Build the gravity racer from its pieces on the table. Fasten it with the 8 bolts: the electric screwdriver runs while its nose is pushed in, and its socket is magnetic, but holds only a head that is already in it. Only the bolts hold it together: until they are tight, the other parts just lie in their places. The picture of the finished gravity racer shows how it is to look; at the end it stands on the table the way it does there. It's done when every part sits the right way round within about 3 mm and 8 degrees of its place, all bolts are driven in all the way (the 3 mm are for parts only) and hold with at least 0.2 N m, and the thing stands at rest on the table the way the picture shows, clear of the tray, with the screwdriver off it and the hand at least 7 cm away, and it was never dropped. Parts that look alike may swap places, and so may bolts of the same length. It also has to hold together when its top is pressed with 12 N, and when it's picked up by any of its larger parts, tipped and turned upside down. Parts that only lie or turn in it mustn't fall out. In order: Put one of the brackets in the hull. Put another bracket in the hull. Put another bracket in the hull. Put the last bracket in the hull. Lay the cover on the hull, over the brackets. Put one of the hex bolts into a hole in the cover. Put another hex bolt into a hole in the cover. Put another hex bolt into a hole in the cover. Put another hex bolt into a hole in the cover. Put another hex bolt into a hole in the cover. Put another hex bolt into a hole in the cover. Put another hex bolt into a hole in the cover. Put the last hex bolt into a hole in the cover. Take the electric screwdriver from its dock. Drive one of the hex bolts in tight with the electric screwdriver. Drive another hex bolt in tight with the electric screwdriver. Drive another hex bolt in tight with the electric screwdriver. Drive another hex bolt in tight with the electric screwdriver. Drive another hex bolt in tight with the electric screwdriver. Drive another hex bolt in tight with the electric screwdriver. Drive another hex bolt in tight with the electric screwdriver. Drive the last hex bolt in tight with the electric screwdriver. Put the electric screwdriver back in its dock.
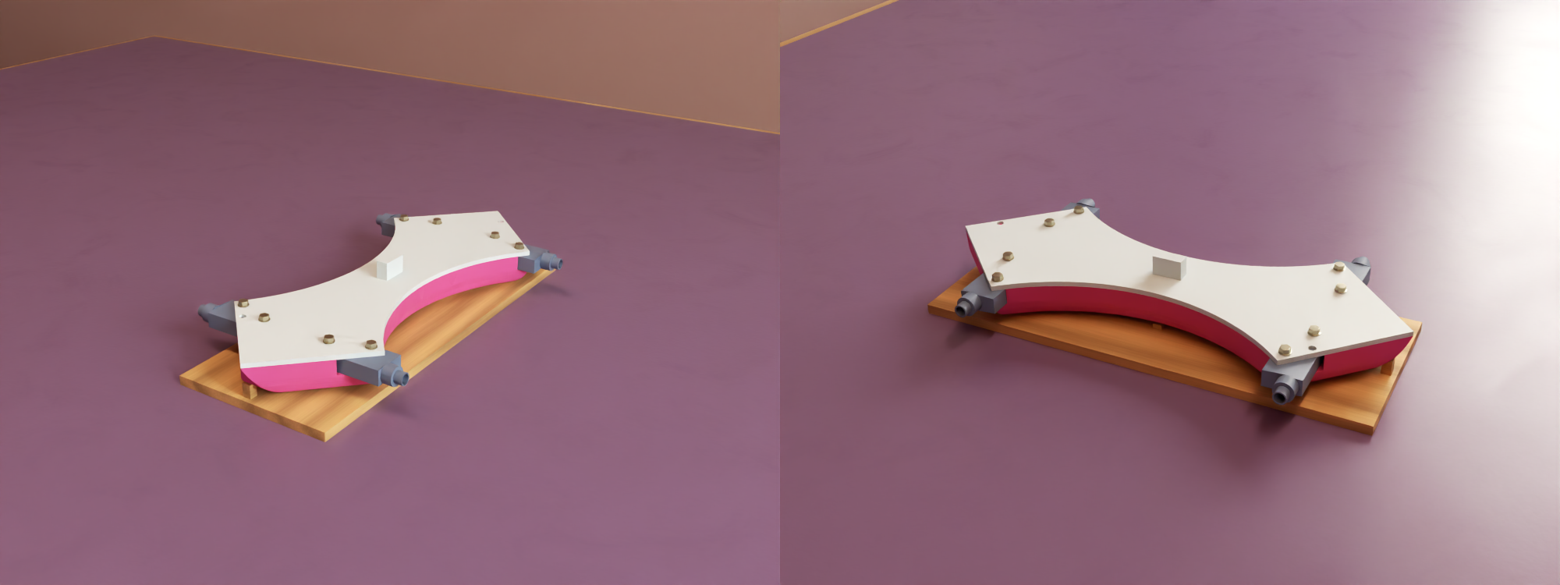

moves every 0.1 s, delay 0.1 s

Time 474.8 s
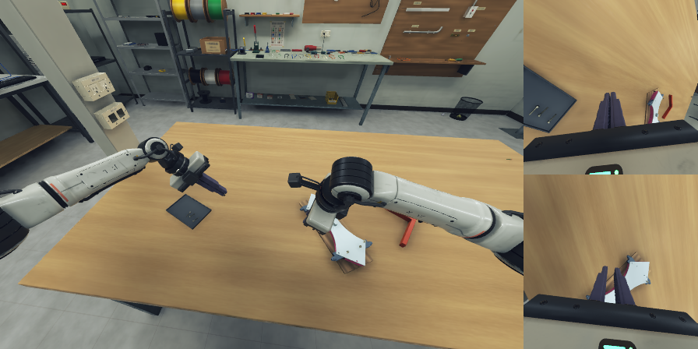C544 R532615325497594534546471584016e603568283 L473624355563577511566439545002e396564283 E500544

R458494527512494499500 L551496494480489481500
R458495527512494499500 L547499496481490483500
R460498527511495499500 L539501498484492486500
R464503526510495499500 L527502498490496491500
R472506523508496499500 L516502499495498496500
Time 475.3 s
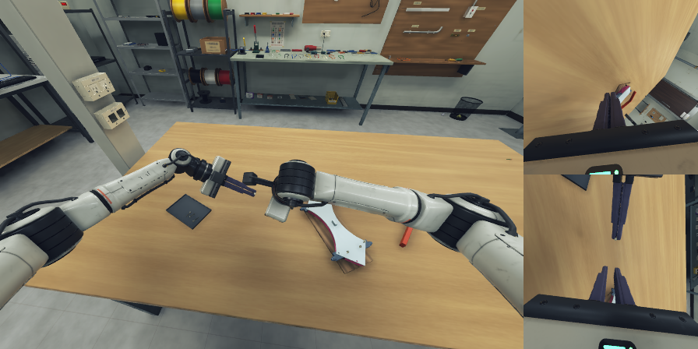C544 R509613340496585553536452580016e584569292 L498623353583555501536445575002e409573286 E500544

R483507517506497500500 L507502499
R492506511 L502501499
R497504504501499500500
L499500500
R501500500
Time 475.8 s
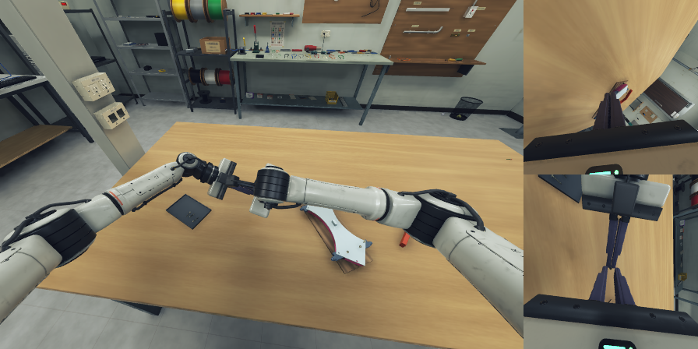C544 R502616347494581559533446577016e580570293 L501624353584554501534446577002e410574287 E500544

hold
hold
hold
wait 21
R500503502
R500506504
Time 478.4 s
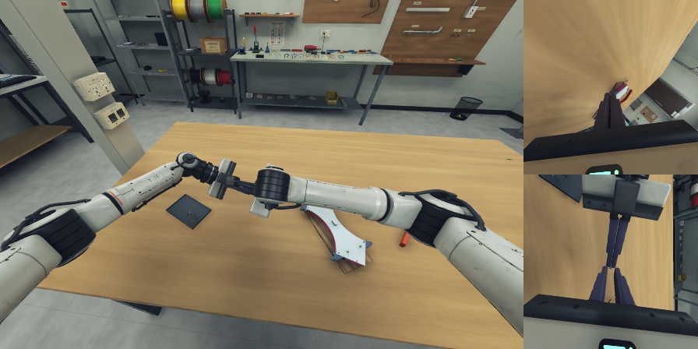C544 R502616347494581559533446577016e580570293 L501624353584554501534446577002e410574287 E500544

R501509505
R501509505501499501500
R500507504
R500505503500500500500
hold
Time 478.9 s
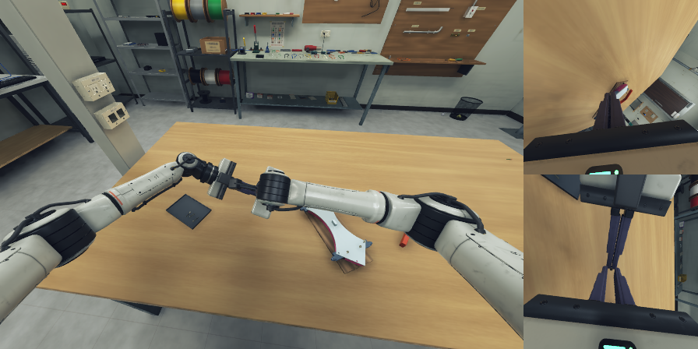C544 R502620349493580559533446577016e581571292 L501624353584554501534446577002e410574287 E500544

hold
R500500500500500500484
hold
hold
hold
hold
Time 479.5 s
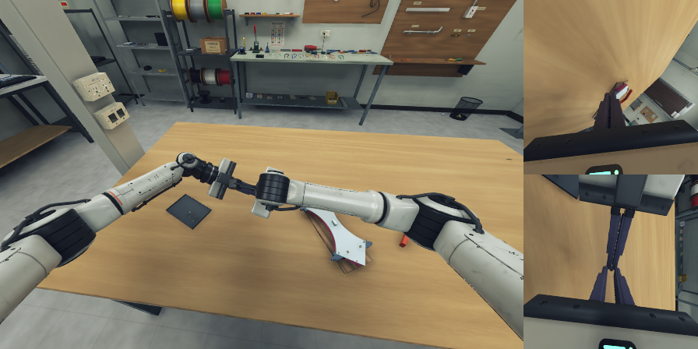C544 R502620350494580559533446577006e580571292 L501624353584554501534446577002e410574287 E500544

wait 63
L500500500500500500515
L500500500500500500512
hold
hold
hold
hold
R501499500 L500500500
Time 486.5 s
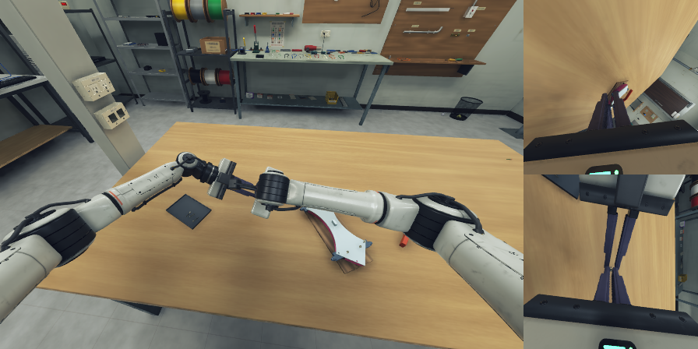C544 R502620349493580559533446577006e580571292 L500624353584554501534446577014e410574287 E500544

R504500498 L497498500
R509500496499500500500 L493496500500500500516
R520501490497499499500 L486492500504502502500
R530501485494497497500 L479490500508505505500
R535501479491496496500 L471490498514509510500
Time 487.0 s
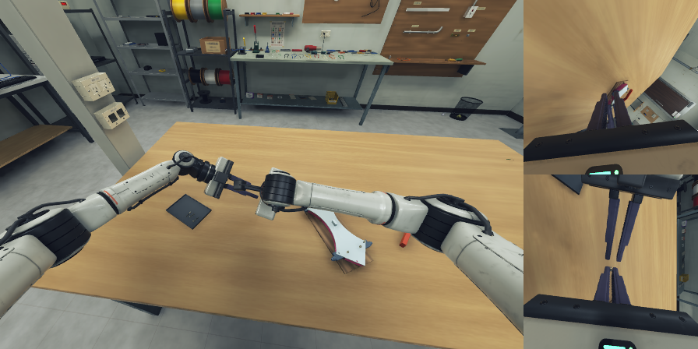C544 R509621346494582556531448580006e588570290 L496621353583556501537444574030e406571286 E500544

R538501475489496496500 L466492496518512514500
R539501472488495496500 L464496494520515516500
R539501471487494495500 L465501493520517517500
R538501470487494495500 L466503491519519517500
R538500469487495496500 L466504490518520517500
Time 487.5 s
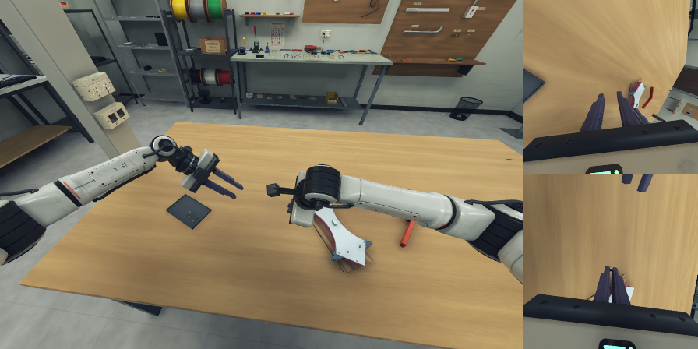C544 R530621332496593537519464591006e606565282 L477619350565576505569438538030e394561282 E500544

R538499468487495496500 L466504490517521517500
R538499467486494496500 L467505489515522518500
R538500468486494497500 L466506489513522518500e489485495
R539501469487494497500 L465507489512523518500
R535507472488494498500 L466509490510524519500
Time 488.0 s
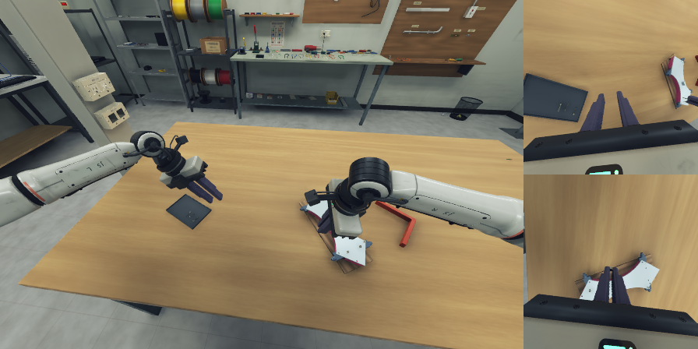C544 R549621316499599516508484598006e619560273 L460621344542591508591459492030e388555279 E500544

R529512476489495498500 L468511491509524519500
R519514484492497498500 L473516492507523517500
R510512491496498499500 L479521494505520515500
R504507497 L487520496503514511500
R501503499 L494516498501508507500
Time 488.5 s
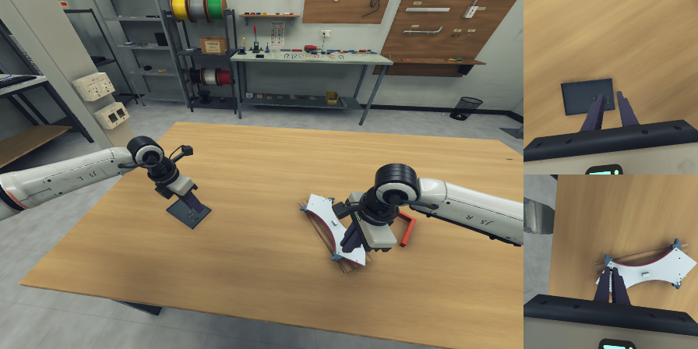C544 R562626305501600499500501600006e626557264 L444629340514598512585494448030e385553277 E500544

L498509499
hold
L500500500500500500500
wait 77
L500501500501500500479
R498502501 L500505500503501498500
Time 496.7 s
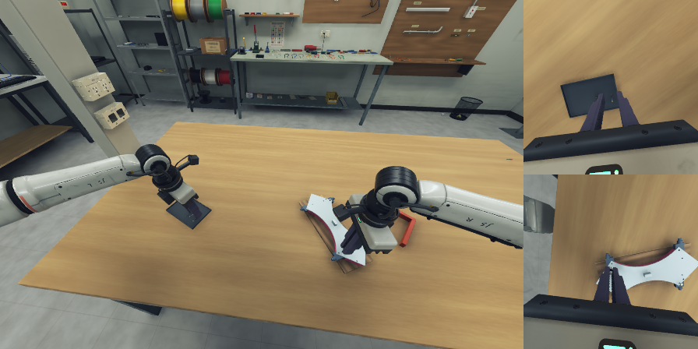C544 R562627304501600499500501600006e626558264 L442634339509599512581500441030e386554277 E500544

R497503502 L500509500505502495500
R497504501 L500512500507502494500
R497503501 L500511501507502495500
R498502501 L500507500504501497500
hold
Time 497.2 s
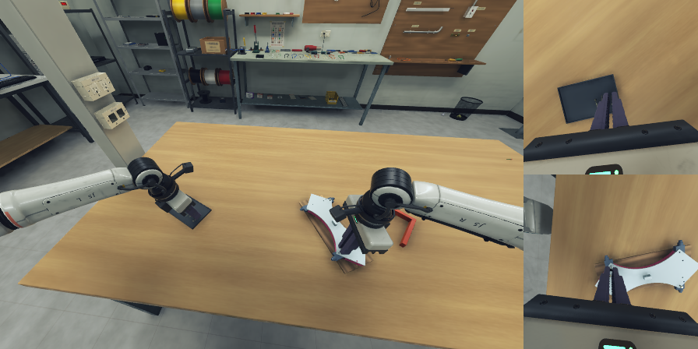C544 R561628305501600499499501600006e625559265 L442639339517596521579500439007e382556271 E500544

hold
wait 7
R500500499
R500500498
hold
hold
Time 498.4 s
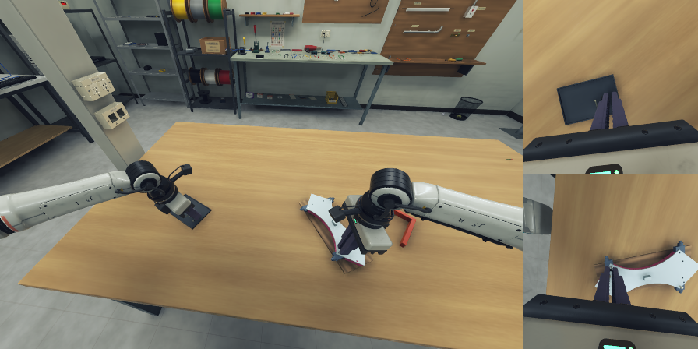C544 R561629304501600500499500600006e625559265 L442639339517596522579500439007e381556271 E500544

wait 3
R500501500
R500502500501500500500 L500502500500500499500
R500503500 L500504500
R500503500
R500502500 L500503500
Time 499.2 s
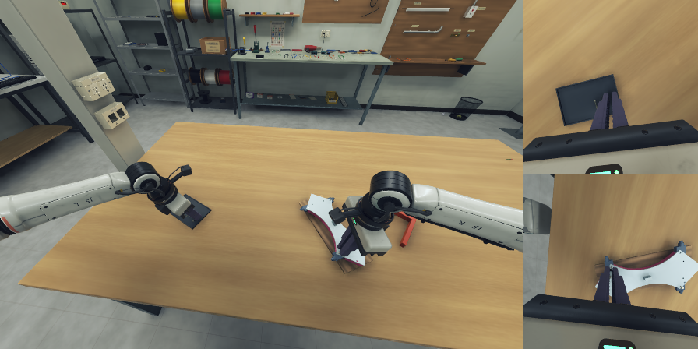C544 R561630305501600500500500600006e625559264 L442640339518596522579499439007e381557271 E500544

R500502500 L500503500
R500503500 L500503499
R500503500 L500503500
R500502500 L500503500
R500502500 L500503500
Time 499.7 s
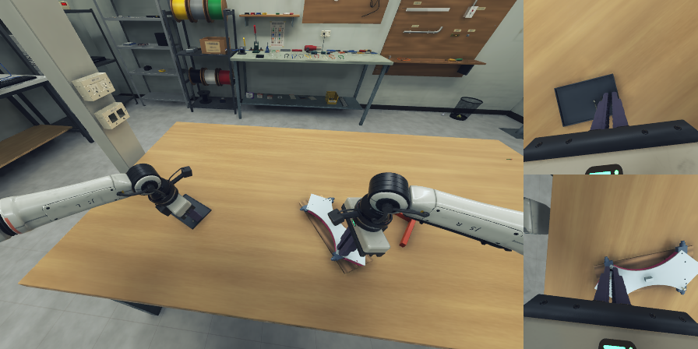C544 R561631305501600500500500600006e625560265 L442641339518596522579499439007e382557271 E500544

R500503500 L500504500
R500503500
R500503500 L500505500
hold
R500502500
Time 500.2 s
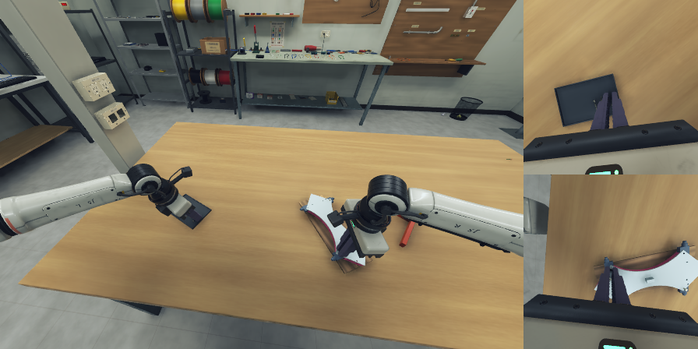C544 R561632305501600501500499600006e625560265 L442641339518596522579499439007e381557271 E500544

R500503500
R500503500
L500504500
R500503500
R500504500 L500505500
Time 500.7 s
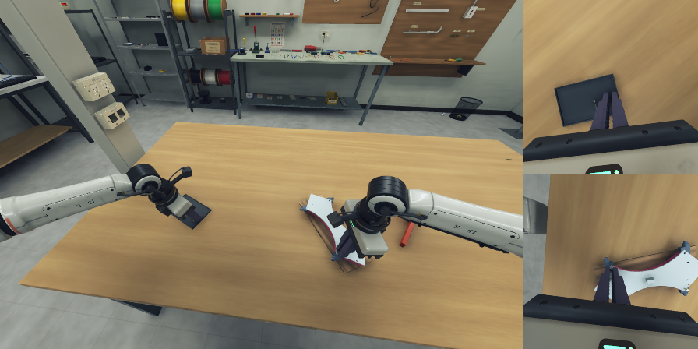C544 R561633305501600501500499600006e625560264 L442641339518596522579499439007e382557271 E500544

hold
hold
hold
hold
hold
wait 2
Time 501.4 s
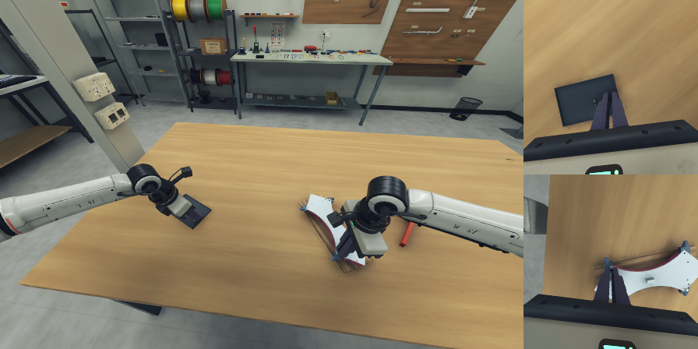C544 R561633305501600501499499600006e625560265 L442641339518596522579499439007e382557272 E500544

R500502500500500500514 L500505500499500500493
R500502500500500500507
hold
hold
hold
hold
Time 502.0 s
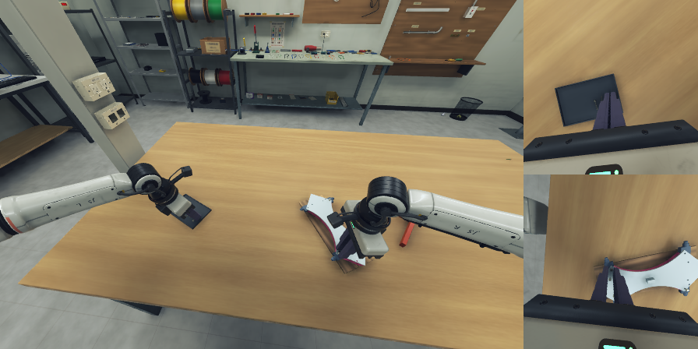C544 R561633305501600501499499600013e625560264 L442641340518596522579499439002e382557272 E500544

hold
hold
hold
hold
hold
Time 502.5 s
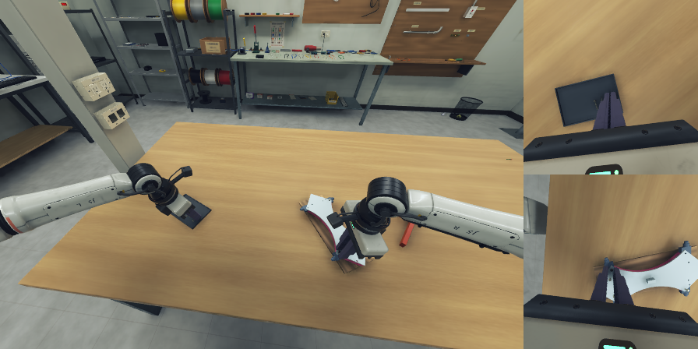C544 R561633305501600501499499600013e625560264 L442641340518596522579499439002e382557272 E500544

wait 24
R500499500 L501504499
R500495500 L501499499
R498489502501502500503 L502492499498499498500
R494480503503505500500 L506481499495495496500
R488474505506509500500 L514474499491490493500
R478474510510513501500 L527473501487485490500
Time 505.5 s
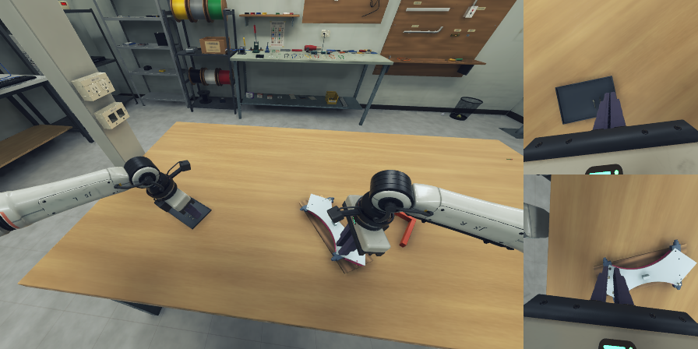C544 R558625306501600506507494600016e624559266 L445634339522596516584489446002e382555273 E500544

R468479514513516502500 L538477502483481489500
R460486516514518502500 L545483501481480489500
R456491516515519503500 L549489500480480490500
R455493516515519505500 L549493501479480491500
R456494516515518506500 L550493501478481492500
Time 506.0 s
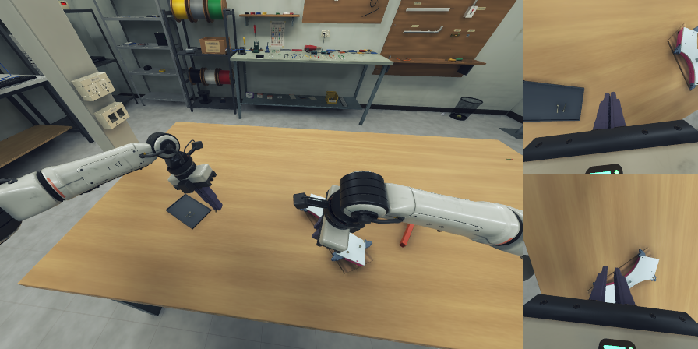C544 R536617314502595532541470586016e609565280 L470625339540591492591460490002e397558286 E500544

R456495517515517507500e459507526 L551493500477481493500
R455495517515517508500e459493528 L550494499478482495500
R455495518515517509500e457486527 L547497499479484496500
R456497519514516510500e456485524 L541501498482487497500
R461502520513513510500e460487518 L529503497488491498500
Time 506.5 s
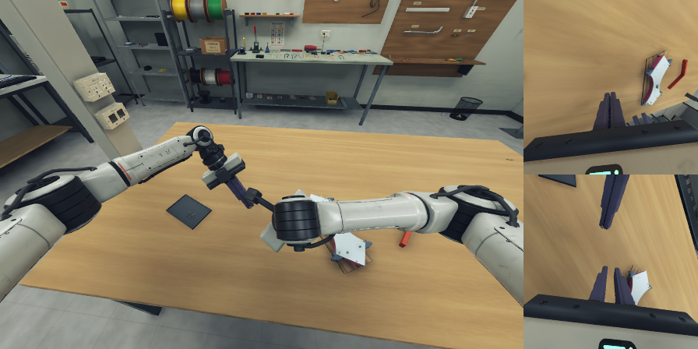C544 R514615323503584554568458561016e589565293 L495623339553580472584456533002e416561295 E500544

R469506519511511509500e467490512 L517503498494495499500
R480507515508507506500e478490507 L508501499
R490506510504503504500e488491504
R496503505501501502500 L500500500500500500500
hold
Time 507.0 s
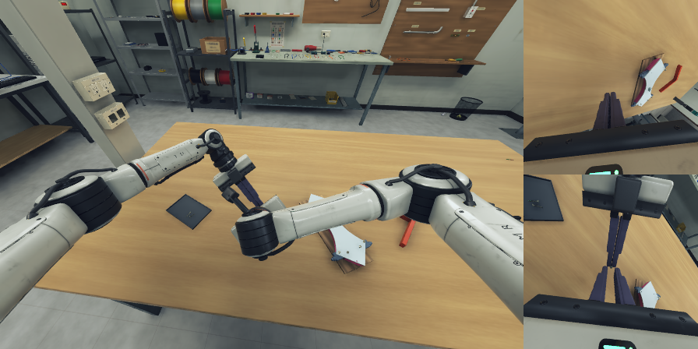C544 R502618331503575566580459543016e573559299 L501624338556577469580459543002e424563296 E500544

R500500500
hold
hold
hold
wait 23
R500502502e500496501
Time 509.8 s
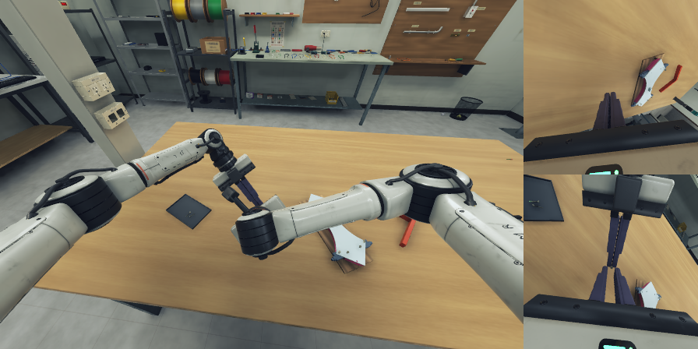C544 R502617331503575566580459543016e573558299 L501623338556577469580459543002e423563296 E500544

R501504504
R501505505500500501500e502493502
R502507505
R500505505e501495501
R499504503
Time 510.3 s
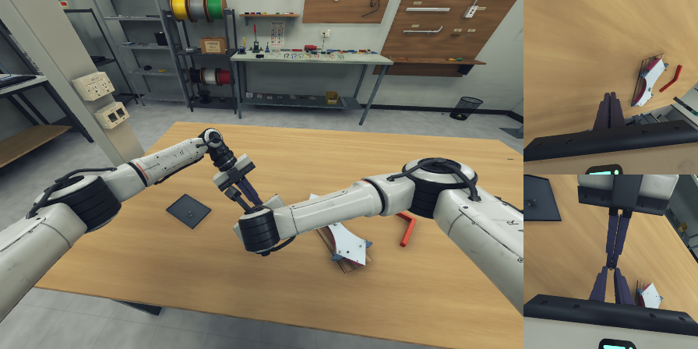C544 R502620334502575566581460543016e573555300 L501623338556577469580459543002e423562296 E500544

R499501502500499500500
L500501500
R501500500
R500500500500500500484
hold
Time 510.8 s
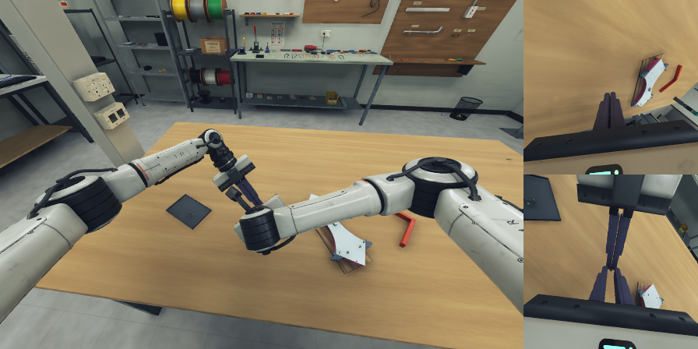C544 R502621334502575566580460544016e573555300 L501624338556577469580459543002e424563296 E500544

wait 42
L500500500500500500514
L500500500500500500512
hold
hold
hold
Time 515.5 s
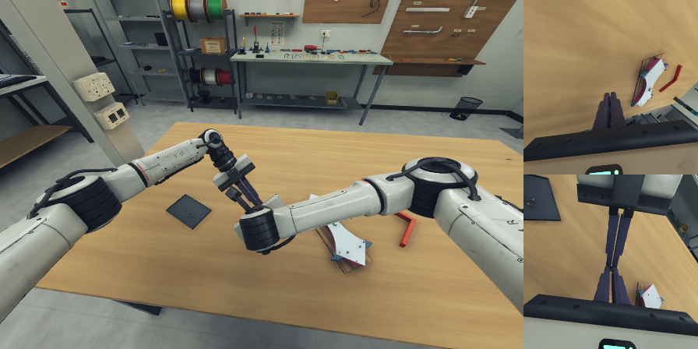C544 R502621334502575566580460544006e573555300 L501623338556577469580459543013e424563296 E500544

hold
R501501499
R504502495499501501500 L498497501
R508503491498502501500 L494492503500501501516
R517505488494504503500 L487486506504504501500
R527507488489507506500 L480483508508508501500
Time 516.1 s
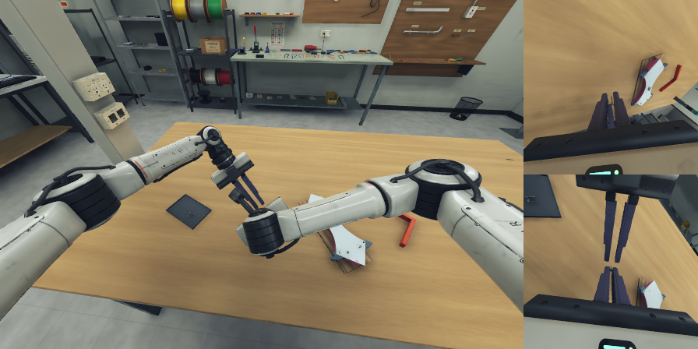C544 R506622330502578562583464543006e578556299 L498620340554578469582458539014e422560297 E500544

R535506495485511508500 L471485509513514502500
R539503505482513508500 L464490508517520504500
R541499513480515508500 L458497506518523505500
R541495518480516507500 L455504503518525505500
R540494521480516506500 L454508502517526506500
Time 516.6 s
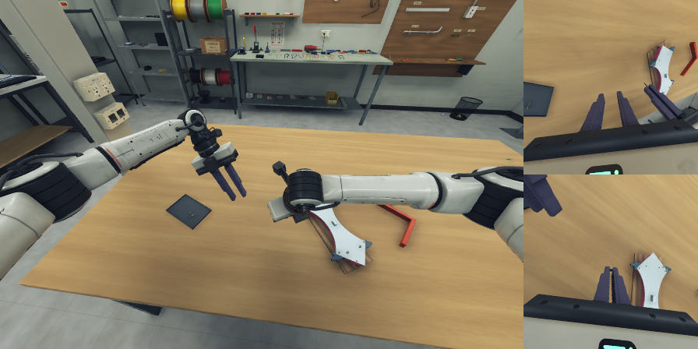C544 R528623334501595532596489527006e598553292 L478616343539590478591459493030e411554295 E500544

R538496523481516505500 L454509502516526507500
R534503520483515503500 L456510502515527507500
R527509515485513502500 L457511502514527508500
R518512509489509501500 L456513502512528509500
R510511505494505500500 L457516502511528510500
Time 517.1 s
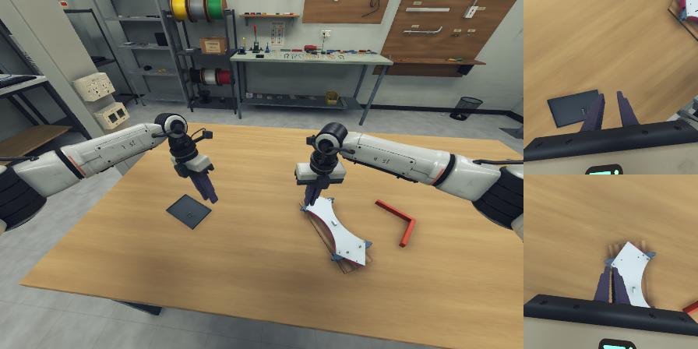C544 R544625344499600501600501503006e599553291 L453622344516598491577482438030e399551289 E500544

R504506502 L464521501509526510500
R501502501 L473525500507522508500
L483523501505515506500
L492517501503509504500
L498509500501504502500
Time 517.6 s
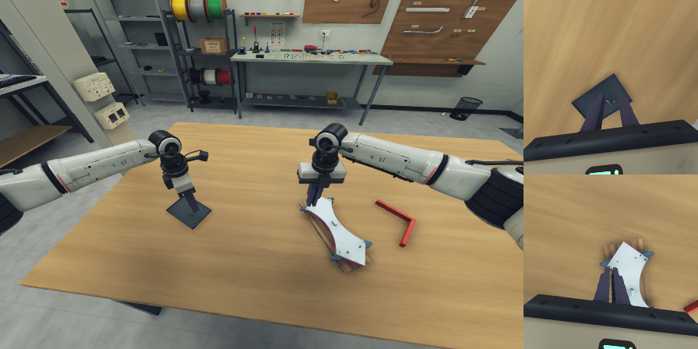C544 R545627344500600499600500501006e598553292 L439634345501600500551500414030e395554286 E500544

hold
hold
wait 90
R500501500499500500500 L500502499500501500484
R499502499498500500500 L500507498500503500500
R498503499497500500500 L499511497500504500500
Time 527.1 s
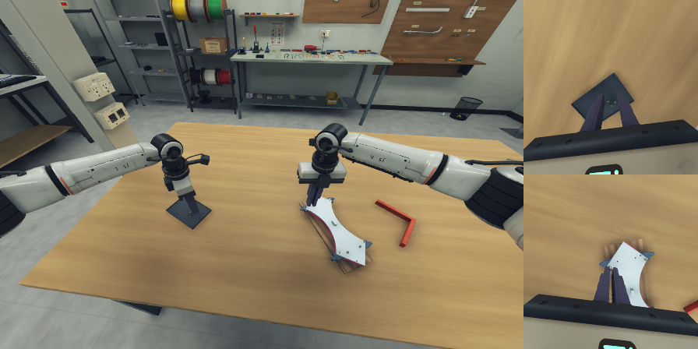C544 R545627344500600499600500501006e598554292 L439635345501600500550500413030e395554286 E500544

R498504500497500500500 L499512497500504500500
R499504500498500500500 L500509497500504500500
R499502499499500500500 L500504499
hold
R500500500
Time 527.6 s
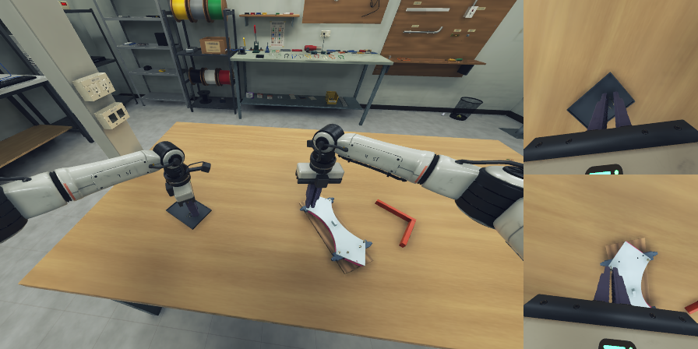C544 R544628344500600495600500501006e596554293 L439640343500600500544500410014e395556285 E500544

L500500500
hold
R500500501
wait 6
R500501500 L500501500
R500503500 L500503500
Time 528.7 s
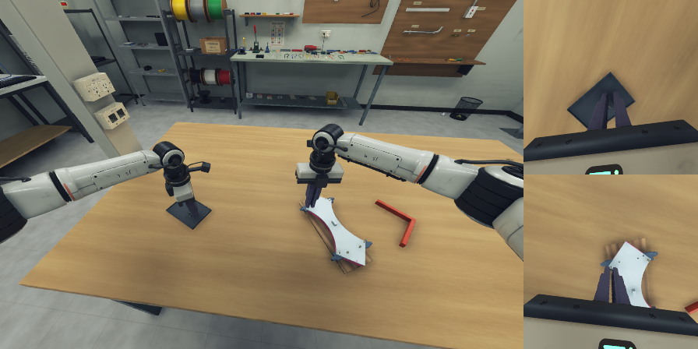C544 R544628344500600495600501501006e595554293 L439640343501600500544500410014e395556285 E500544

R500504500500500499500
L500502500
R500503500 L500503500
hold
R500504500 L500502500
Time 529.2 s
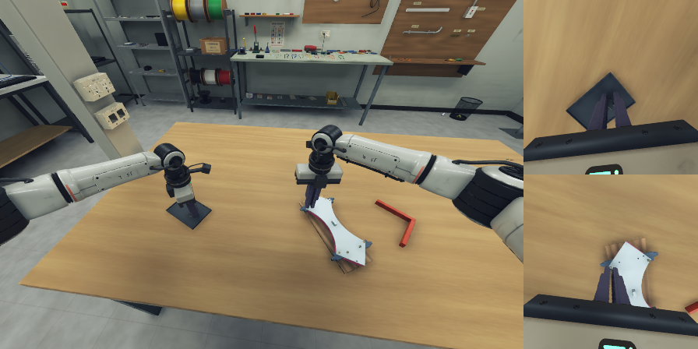C544 R544629344500600495600500501006e595555293 L439641343501600500544500410014e395556285 E500544

R500505500 L500503500
L500503500
L500502501
L500503501
hold
L500504500
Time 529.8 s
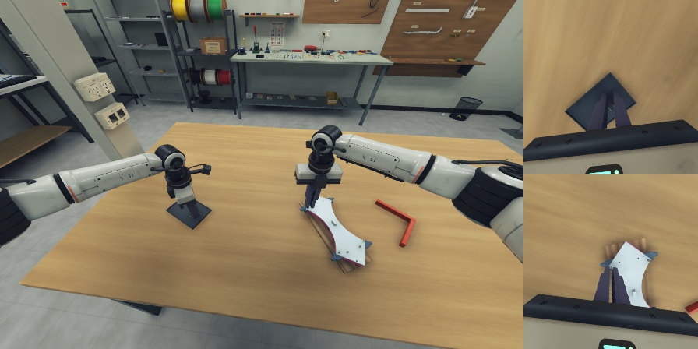C544 R544629344500600495600500501006e595555293 L439642343501600500544500410014e396557285 E500544

R500504500
L500505500
R500505500
hold
hold
hold
L500506500
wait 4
Re499506499 Le500511497
R500504500
R500503500
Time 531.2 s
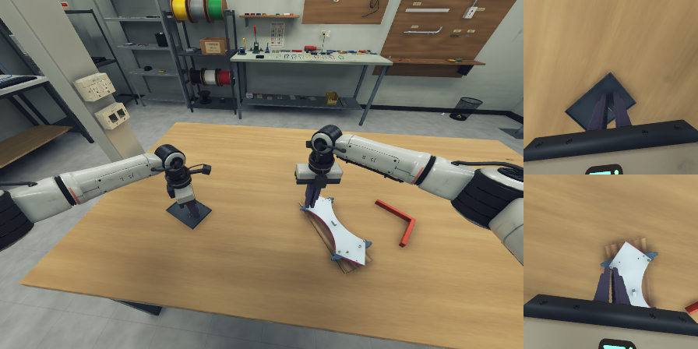C544 R544629345500600495600500501006e595555293 L439642344501600500544500410014e396559285 E500544

R500502500
hold
R499501500
hold
hold
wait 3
